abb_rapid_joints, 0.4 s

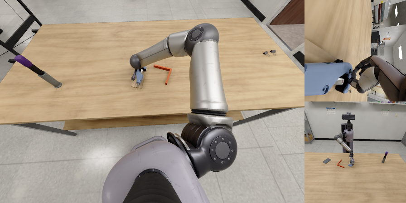R joints 115 28 39 93 51 45 -122, 616 -156 43, 20 -49 -85, 92 38 0, 0, tips 15 33 90, 16 45 91, 6 36 58, -8 34 52. Torso joints 669. Base. Head -24 64. Camera 108 -27 561, 40 -18 -90, -41 -91 0
MoveAbsJ [114.6,27.7,38.8,93.1,51.4,44.8,-122.1], vmax, fine, tool0;
g_MoveTo 0.0;
Set_thumb [14.9,33.5,89.9];
Set_index [15.8,44.7,91.0];
Set_middle [5.8,36.4,58.0];
Set_ring [-8.2,34.1,51.9];
Set_torso [669.2];
Set_base [0.0,0.0,0.0];
Set_head [-23.9,64.0];

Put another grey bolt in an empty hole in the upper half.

MoveAbsJ [114.3,27.6,38.8,92.9,50.5,44.8,-121.6], vmax, fine, tool0;
Set_thumb [15.2,34.7,89.1];
Set_index [16.0,43.7,89.6];
Set_middle [5.8,36.5,58.2];
Set_ring [-8.2,34.1,52.0];
Set_base [0.0,-0.1,0.0];
Set_head [-23.8,64.0];
